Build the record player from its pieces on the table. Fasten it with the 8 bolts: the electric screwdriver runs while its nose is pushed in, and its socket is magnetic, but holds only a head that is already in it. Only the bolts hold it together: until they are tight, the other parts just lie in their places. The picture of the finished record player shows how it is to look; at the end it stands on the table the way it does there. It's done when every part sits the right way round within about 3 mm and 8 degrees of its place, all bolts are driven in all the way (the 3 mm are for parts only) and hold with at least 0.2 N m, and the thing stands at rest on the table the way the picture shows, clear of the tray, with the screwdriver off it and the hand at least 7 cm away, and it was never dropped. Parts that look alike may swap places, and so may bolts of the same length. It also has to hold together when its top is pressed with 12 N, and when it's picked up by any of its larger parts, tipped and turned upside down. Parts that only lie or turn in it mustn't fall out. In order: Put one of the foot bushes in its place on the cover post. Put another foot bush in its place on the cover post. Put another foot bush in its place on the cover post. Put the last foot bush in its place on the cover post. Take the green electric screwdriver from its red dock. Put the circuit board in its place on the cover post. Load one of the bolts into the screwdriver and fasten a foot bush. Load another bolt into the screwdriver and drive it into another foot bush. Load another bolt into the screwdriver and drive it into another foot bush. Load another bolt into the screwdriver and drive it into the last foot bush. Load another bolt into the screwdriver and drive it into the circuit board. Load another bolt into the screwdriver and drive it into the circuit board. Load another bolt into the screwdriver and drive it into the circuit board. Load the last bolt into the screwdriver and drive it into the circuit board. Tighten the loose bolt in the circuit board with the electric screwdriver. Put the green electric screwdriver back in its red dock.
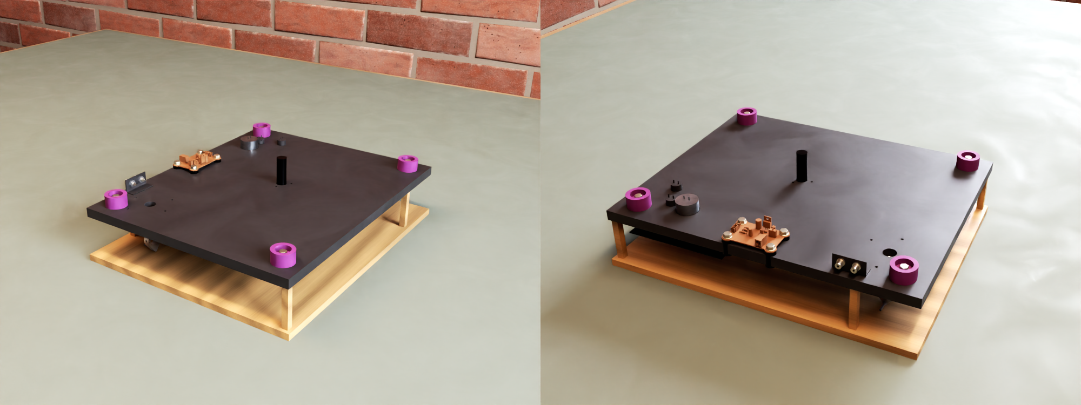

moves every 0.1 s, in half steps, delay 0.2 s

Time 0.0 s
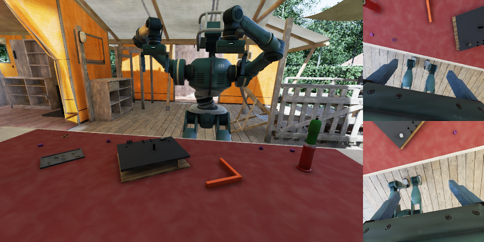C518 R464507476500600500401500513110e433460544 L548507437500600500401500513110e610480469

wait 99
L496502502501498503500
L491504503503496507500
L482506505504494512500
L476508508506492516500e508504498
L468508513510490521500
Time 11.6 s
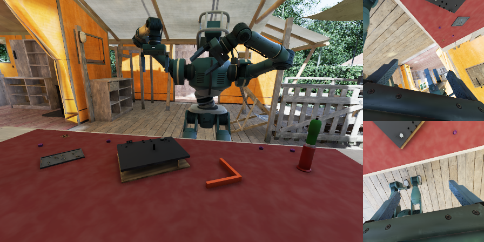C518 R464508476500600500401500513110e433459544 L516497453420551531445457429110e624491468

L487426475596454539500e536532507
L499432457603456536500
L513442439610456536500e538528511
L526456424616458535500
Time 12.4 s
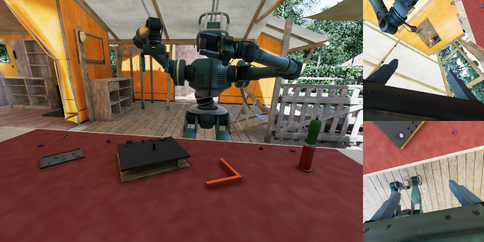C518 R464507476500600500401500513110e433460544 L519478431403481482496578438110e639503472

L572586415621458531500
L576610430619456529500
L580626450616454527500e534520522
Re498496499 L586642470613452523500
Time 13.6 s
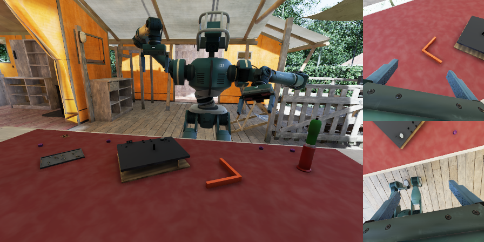C518 R464507476500600500401500513110e433460544 L576549416470575441422516560110e658516485

L580560568555458493500
L570548569551462490500
L562536566545468489500
L552526560539472492500
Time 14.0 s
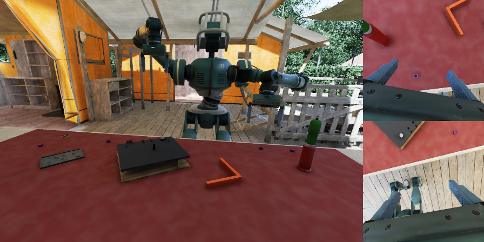C518 R464507476500600500401500513110e433460544 L594562430488595469406500535110e662518489

L543520552532476492500
L534512543527482491500e505508508
L525508538522486493500
L519506526517490496500
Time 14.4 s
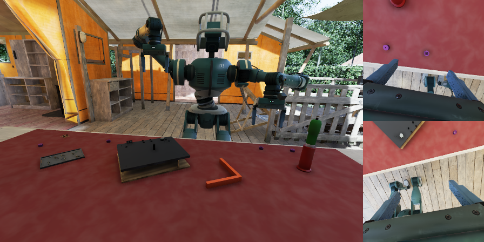C518 R464507476500600500401500513110e433459544 L603567442498600492402499518110e664518491

L512504518511494498500
hold
hold
hold
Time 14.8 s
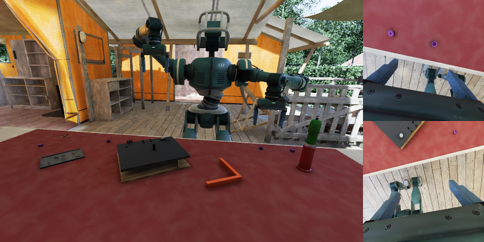C518 R464507476500600500401500513110e433459544 L606568446500600501401500513110e665519492

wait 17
L507502497500500500486
L526510489
L549520477500500500466
L568528468
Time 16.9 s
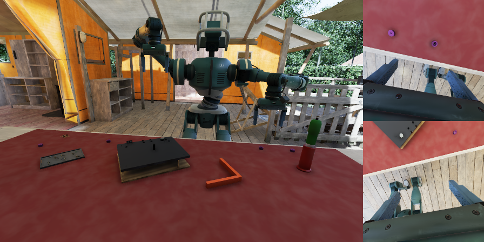C518 R464507476500600500401500513110e433459544 L607568445500600500401500513104e665519493

L579532463498500499461
L585534457
L581538460499500497468
L567548467
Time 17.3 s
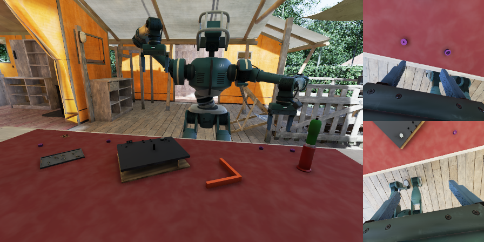C518 R464507476500600500401500513110e433459544 L621574438500600500401500513068e669519497

L546550477
L523542486
L508528495
L500516500
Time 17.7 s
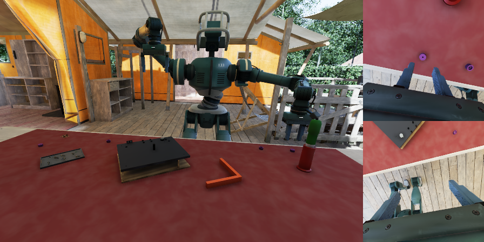C518 R464507476500600500401500513110e433459544 L634583432501600500401501513040e668522498

hold
L500500500
hold
hold
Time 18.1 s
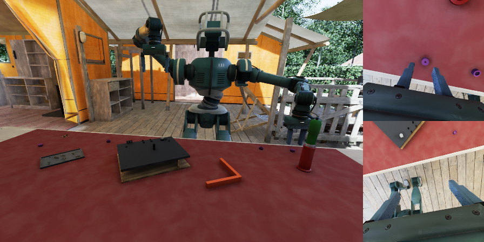C518 R464507476500600500401500513110e433459544 L634586432501600500401501513040e668522498

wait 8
L498506499500500500496
L494520494
L493534493500500500493
L494536494
L497530498
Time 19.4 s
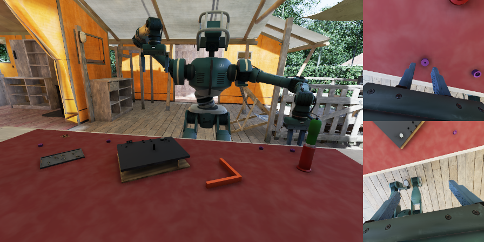C518 R464507476500600500401500513110e433459544 L633589431501600500401501513032e667524497

L498514499
hold
hold
hold
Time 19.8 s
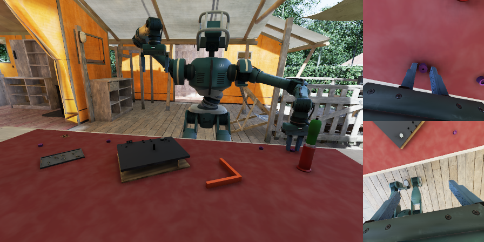C518 R464507476500600500401500513110e433459544 L633594431501600500401501513030e666525496

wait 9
L500502500
L500506500
L500508500
L500508500
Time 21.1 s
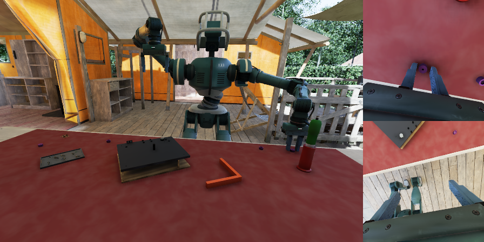C518 R464507476500600500401500513110e433459544 L633594431501600500401501513030e666525496

L500506500
L500508500
L500500500
hold
hold
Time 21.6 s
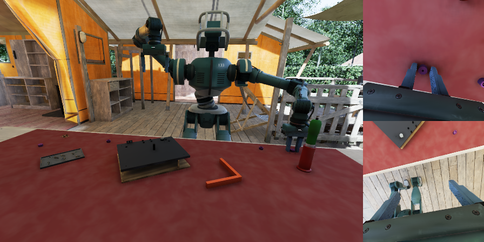C518 R464507477500600500401500513110e433459544 L633595431501600500401501513030e666526496

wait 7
L501498498
L501494498
L500490500500500500484
hold
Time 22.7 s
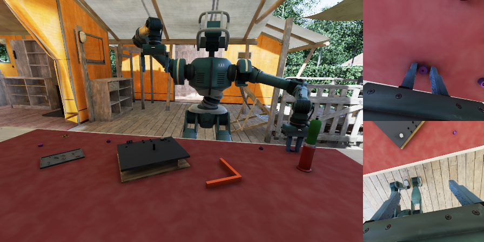C518 R464507476500600500401500513110e433459544 L633595431501600500401501513030e666526496

hold
hold
hold
L500500500500500500494
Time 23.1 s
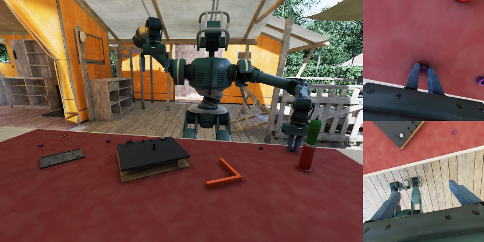C518 R464507476500600500401500513110e433459544 L633594431501600500401501513018e666525496

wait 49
R504500500499504494500
R508500503498508489500
R512498503498514484500e496502514
R518496505497518479500
R524494504497524475500e495504523
R527492503496528469500e491506528
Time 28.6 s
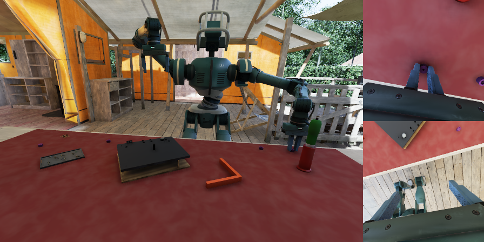C518 R466507477508600499403508521110e431460546 L633593431501600500401501513018e666525496

R532486502496532462500e489508531
R535480501498536456500e485516533
R537474498499542450500e484520535
R539464494503546444500e483524537
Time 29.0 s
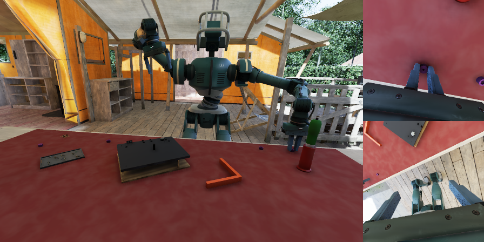C518 R473505477531595492414532540110e429462553 L633593431501600500401501513018e666525496

R539452492506548435500e482526539
R536440488511550428500e482532539
R530428484515552422500e482538539
R519420481518552417500e481542537
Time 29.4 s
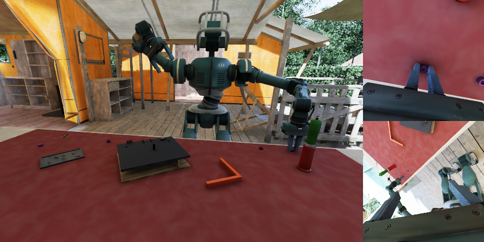C518 R480497476563574478452560564110e426467561 L633593431501600500401501513018e666525496

R505412477525550409500e480546535
R491406473533546402500e480550527
R474406471539542396500e480554523
R459410468546536392500
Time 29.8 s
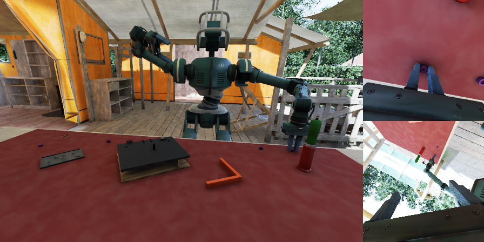C518 R484480472585531458519556581110e422477568 L633594431501600500401501513018e666525496

R444420466553528384500
R432440461558520381500
R427462455564512379500
R430486450569504378500
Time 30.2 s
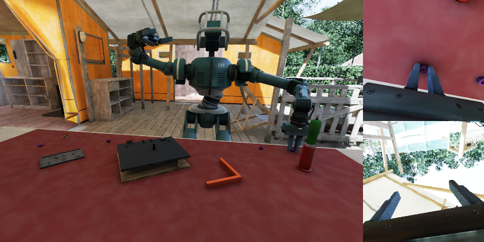C518 R474462465577482439560491579110e418490570 L633594431501600500401501513018e666525496

R439512444575496377500e489556481
R456540438579488377500
R483564439584480381500
R511584438592474383500
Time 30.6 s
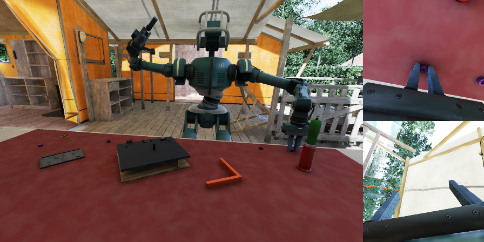C518 R461460455550462422517416552110e415501567 L633594431501600500401501513018e666526496

R542602446599470388500e494542446
R564614456604472398500e498530441
R572610470603478419500e499514442 Le500502500
R569602482597486439500
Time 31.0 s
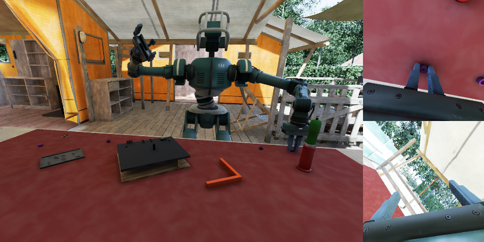C518 R465479442542484411438423486110e414509556 L633593431501600500401501513018e666524496

R560596491601492451500e504500436
R552582500592498464500
R531572511580506480500e508488448
R523564520575510487500 Le502506501
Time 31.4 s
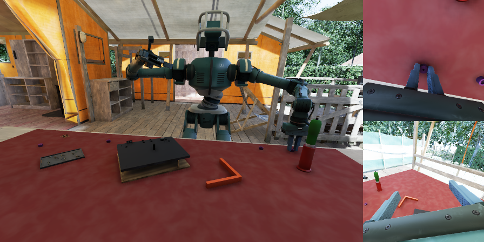C518 R478499439551525418419480444110e415510544 L633593430501600500401501513018e666525496

R519554526572512492500e510480452
R514548533566514497500 Le502506501
R509536537562518504500e512464460
R503536543559520508500 Le502508501
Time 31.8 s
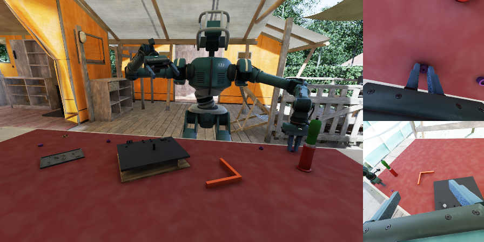C518 R483511443550560437415517450110e417508534 L633593431501600500401501513018e666524496

R496520543555520511500e515462467
R492522545551520514500
R489504543544522517500
R486504543540522519500e515468474
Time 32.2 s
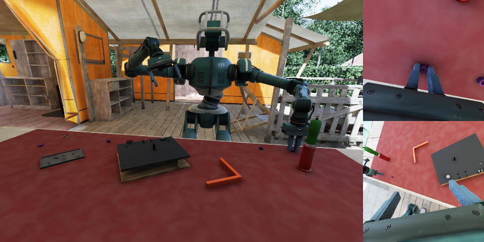C518 R483518452538584461408529472110e420501527 L633594431501600500401501513018e666526496

R484500540535520520500
R483494537530518520500
R483492534526518519500
R482488531521516519500
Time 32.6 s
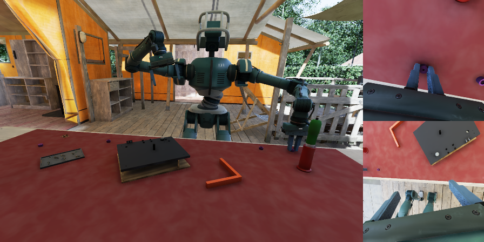C518 R481519461521596481402521494110e423496522 L633594431501600500401501513018e666525496

R484488528520514517500
R486488522516512515500e510478492
R489490517510510514500
R491492513508508510500
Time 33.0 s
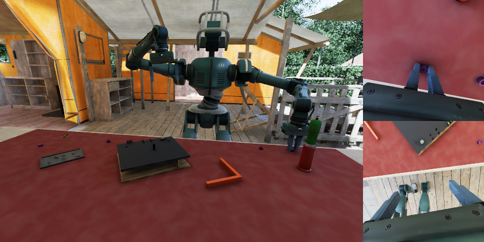C518 R477516467508600495401508508110e426491519 L633594431501600500401501513018e666525496

R493494510506506506500
hold
hold
hold
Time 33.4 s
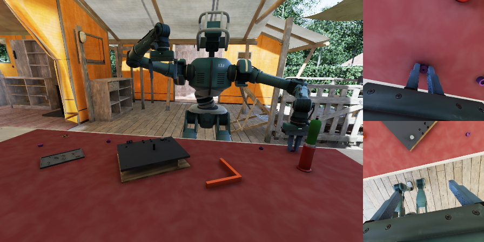C518 R475515469501600500401501513110e426490519 L633594431501600500401501513018e666526496

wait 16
R500500500500500500485
R515510491499500490500e498498503 L498484499501500503500
R539524477497500472466e496504507 L497458501
R560538463494500453500 L473440501503500514500
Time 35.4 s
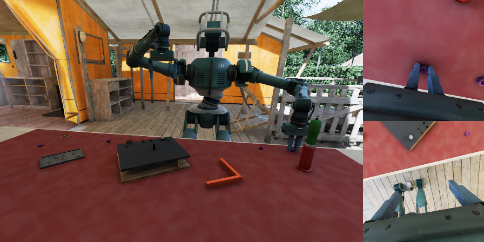C518 R476515469502600499401502513100e426490519 L633593431501600500401501513018e667525496

R574546452491500440463 L436438504505500529500
R584552447491500432500 L406444501505500544500
R592552446492500428470 L389452502507500552500
R592550446490500427500e495564497 L384456503507500555500e487508487
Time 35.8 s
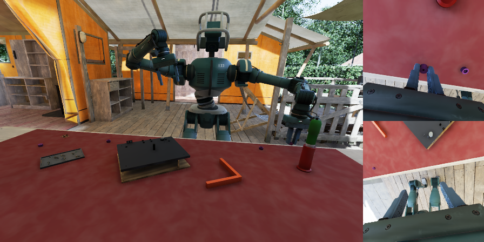C518 R489523461535593495407536512064e425498519 L624582431487599502402487513018e667524496

R589548443489502429485 L384456503507500555500
R586546444489502429500 L384452503506500557500
R584544447490500427500 L387452505508500558500
R580540450490500427500 L390452505507500555500
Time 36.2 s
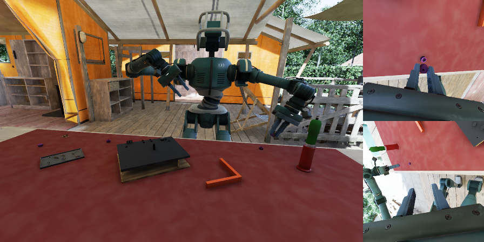C518 R507533450576564490436577509036e425512516 L600572432450587507414450511018e664527493

R579540448489500429500 L390452505507500555500
R574534452491502440500e571632475 L392452504507500555500e473536487
R571528460494502451500e582626479 L392450504507500555500
R557518475496502469500 L394448503507500555500
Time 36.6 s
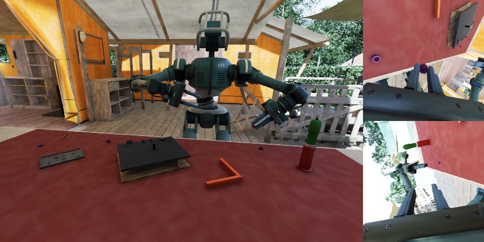C518 R523542439597519488481598502036e435536510 L577562433421560511440420508018e659534491

R540508486498502484500e544546491 L397450505507500555500
R522502495 L404454505507500552500
L412458503506498547500
R502500501 L430466502505498537500
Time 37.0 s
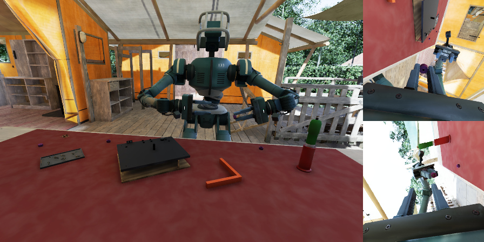C518 R534545434599500487500600500036e446548508 L555551433404525514476403503018e649544488

R500500500 L454478501503498525500
L476488501503500514500
L490496501501500506500
hold
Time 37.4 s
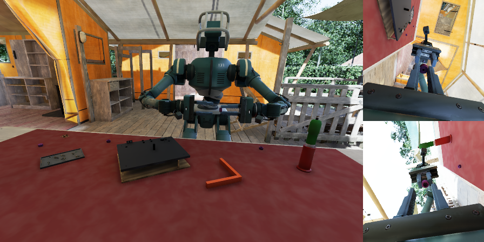C518 R535545434599500487500600500036e446548508 L542545434401501513499400500018e640552487

hold
hold
hold
hold
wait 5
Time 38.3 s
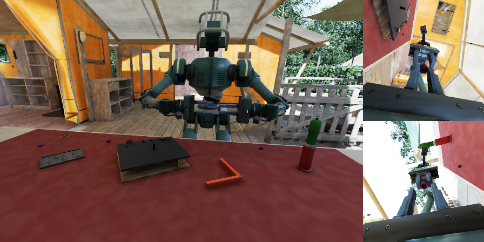C518 R535545434599500487500600500036e446548508 L542545434401500513500400499018e640552487

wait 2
R504500500500500500493
R513502501
R522502502500500500493
R523502501
R519500500
hold
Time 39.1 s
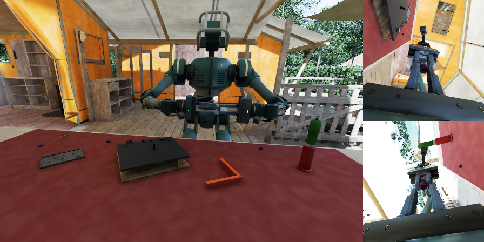C518 R538545434599500487500600500027e447549507 L542545434401500513500400499018e640552487

hold
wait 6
R503502499
R507502497
R508502498
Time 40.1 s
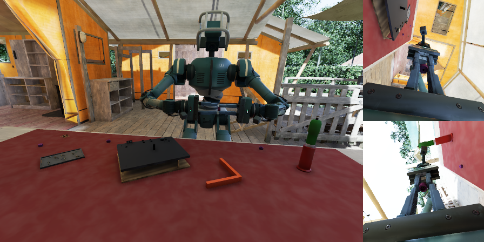C518 R539545435599500486500600500027e448549507 L542545434401500513500400499018e640552487

R507500497
R507500500
R507498500
R507498500
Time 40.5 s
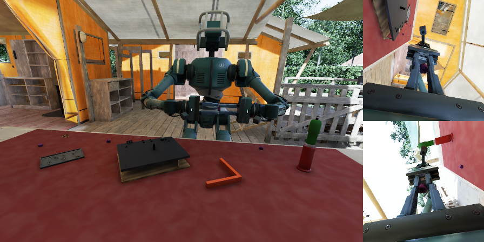C518 R541545434599500487500600500027e449550506 L542545434401500513500400499018e640552487

R500500500
hold
hold
hold
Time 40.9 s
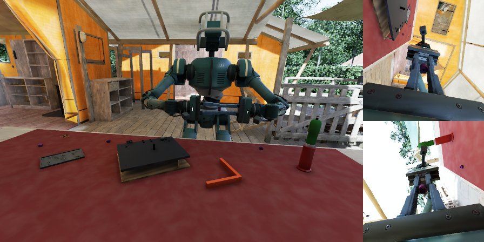C518 R542545434599500487500600500027e449550506 L542545434401500513500400499018e640552487

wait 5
R500498500500500500486
hold
hold
hold
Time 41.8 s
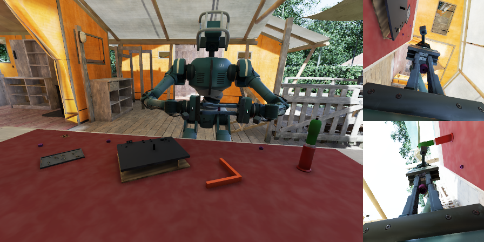C518 R541545434599500487500600500019e449549506 L542545434401500513500400499018e640552487

hold
R500500500500500500493
R500500500500500500504
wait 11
L500500500500500500515
L500500500500500500514
hold
hold
hold
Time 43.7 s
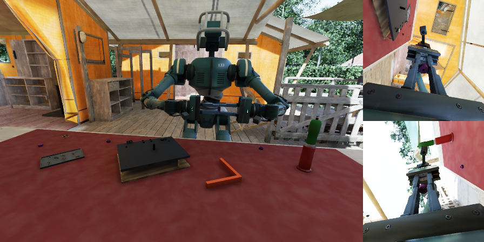C518 R541545434599500487500600500018e449549506 L542545434401500513500400499032e640552487

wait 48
R497502501 L503500499
R477504502502500504500 L525502497
R453508503503500509500 L554506494499500494505
R437518502511502531500 L576522497496500476500
R428532501517504554500 L587540502494500453500
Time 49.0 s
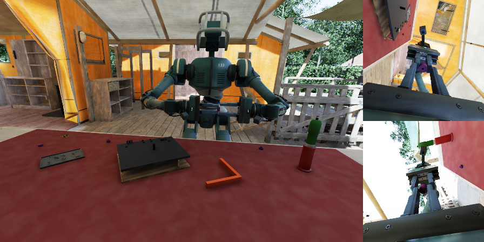C518 R538546434599502486498600501018e446548508 L545545433401500513500400500032e643551489

R423538500523506567500 L585556505492500435500
R421542501525506571500 L582564503490500424500
R421542501525508571500e476406485 L576566504489500421500e536428492
R419540500523510572500 L579566503490500420503
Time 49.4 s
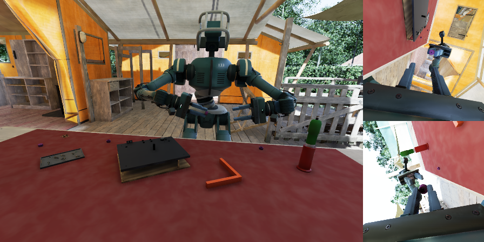C518 R524552435591540486462591515018e436531507 L562554434407535512465406504037e655539490

R419538500520512572500 L580564504490500420500
R417536499520512572500 L583562504490500420500
R416534498517514573500 L585558505490500420500
R418532502516514570500 L585556505491500422500
